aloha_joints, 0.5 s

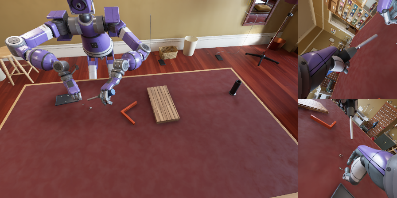R joints 122 43 -106 110 52 -51 59, 549 -77 54, -1 1 -100, 91 41 0, 2, tips 18 34 106, 19 60 108, 6 43 74, -10 40 66. L joints 92 40 -53 90 54 -45 -15, 694 136 142, 52 2 -85, -57 75 -33, 0, tips 19 -62 118, 22 -74 125, 5 -45 123, -12 -60 121. Torso joints 333. Base. Camera 1299 254 789, -67 12 -73, 16 99 2
[1.597, 0.705, -0.921, 1.577, 0.950, -0.778, -0.256, 0.00, 0.019, -0.062, 0.118, 0.022, -0.074, 0.125, 0.005, -0.045, 0.123, -0.012, -0.060, 0.121, 2.134, 0.742, -1.842, 1.920, 0.910, -0.896, 1.036, 0.02, 0.018, 0.034, 0.106, 0.019, 0.060, 0.108, 0.006, 0.043, 0.074, -0.010, 0.040, 0.066, 0.333, 0.000, 0.000, 0.000]

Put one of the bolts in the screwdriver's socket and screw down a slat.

[1.599, 0.705, -0.920, 1.578, 0.954, -0.781, -0.255, 0.00, 0.021, -0.087, 0.101, 0.021, -0.065, 0.124, 0.005, -0.038, 0.120, -0.012, -0.062, 0.121, 2.105, 0.744, -1.848, 1.891, 0.875, -0.883, 1.039, 0.02, 0.018, 0.035, 0.106, 0.018, 0.060, 0.107, 0.006, 0.043, 0.074, -0.010, 0.040, 0.066, 0.333, 0.000, 0.000, 0.000]
